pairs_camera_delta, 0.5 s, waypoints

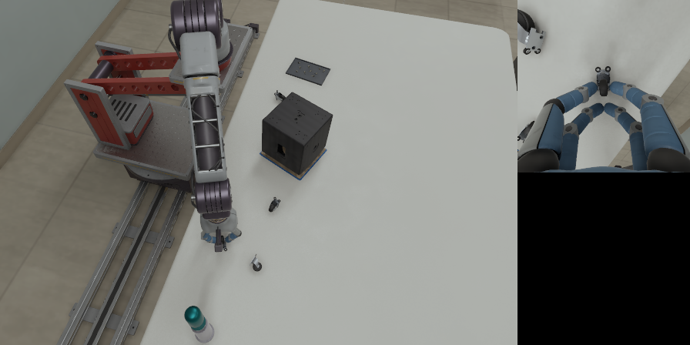R -103 169 1048, -2 47 88, -100 7 -5, 17, tips 18 -16 147, 18 17 147, -18 7 147, -18 -8 147. Base. Camera 1001, 0 -54 -84

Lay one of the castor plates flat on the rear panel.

position x=+0 y=+0 z=+0 grip=-17 thumb thumb_x=+0 thumb_y=+10 thumb_z=-3 index index_x=+0 index_y=-14 index_z=-5 middle middle_x=+0 middle_y=-12 middle_z=-6 ring ring_x=+0 ring_y=+12 ring_z=-6 | base forward=+0 left=+0 turn_left=+0.0
